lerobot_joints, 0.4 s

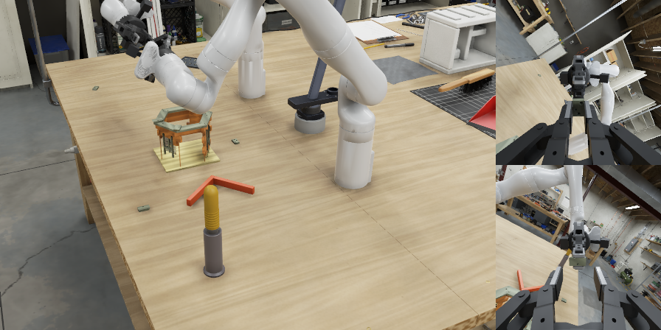R joints -38 57 -57 104 -62 54 166, 509 -52 344, 0 100 0, 86 0 51, 44. L joints -15 43 -21 104 -82 78 85, 510 27 344, 0 -100 0, -50 0 87, 15. Camera 864 1395 827, -36 -78 -51, -91 42 0
{"right_j1.pos": -37.7, "right_j2.pos": 57.0, "right_j3.pos": -57.0, "right_j4.pos": 104.2, "right_j5.pos": -62.3, "right_j6.pos": 53.8, "right_j7.pos": 166.1, "right_grip.pos": 52, "left_j1.pos": -15.0, "left_j2.pos": 43.1, "left_j3.pos": -21.1, "left_j4.pos": 104.4, "left_j5.pos": -82.4, "left_j6.pos": 77.8, "left_j7.pos": 84.8, "left_grip.pos": 18}

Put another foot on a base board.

{"right_j1.pos": -35.6, "right_j2.pos": 59.1, "right_j3.pos": -57.7, "right_j4.pos": 103.8, "right_j5.pos": -63.6, "right_j6.pos": 52.9, "right_j7.pos": 167.4, "right_grip.pos": 52, "left_j1.pos": -14.9, "left_j2.pos": 43.1, "left_j3.pos": -21.1, "left_j4.pos": 104.4, "left_j5.pos": -82.4, "left_j6.pos": 77.8, "left_j7.pos": 84.8, "left_grip.pos": 0}
